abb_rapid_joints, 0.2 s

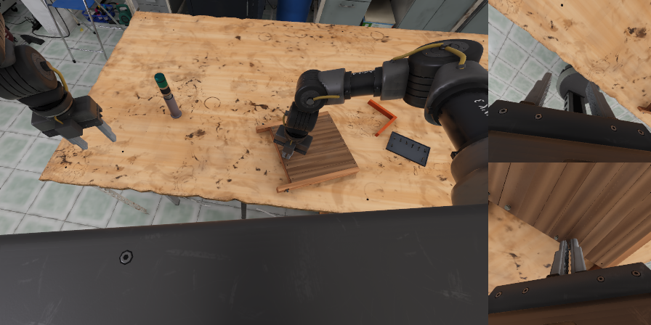R joints 76 25 -110 97 -65 -14 11, 458 -180 55, -3 2 -100, -50 -87 0, 6. L joints 104 55 -106 126 -82 4 -4, 419 350 269, 0 0 -100, 26 -96 0, 60. Torso joints 809. Base. Camera 112 -4 724, 44 -3 -90, -6 -100 0
T_ROB_R: MoveAbsJ [75.9,24.8,-109.8,97.4,-65.4,-14.1,11.3], vmax, fine, tool0;
T_ROB_R: g_MoveTo 6.0;
T_ROB_L: MoveAbsJ [104.2,55.0,-105.9,126.3,-82.0,3.9,-4.4], vmax, fine, tool0;
T_ROB_L: g_MoveTo 59.9;
Set_torso [809.3];
Set_base [0.0,0.0,0.0];

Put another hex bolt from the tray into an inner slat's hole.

T_ROB_R: MoveAbsJ [75.6,24.6,-109.8,97.3,-65.2,-14.2,11.4], vmax, fine, tool0;
T_ROB_R: g_MoveTo 0.0;
T_ROB_L: MoveAbsJ [104.2,55.0,-105.9,126.2,-82.0,3.9,-4.5], vmax, fine, tool0;
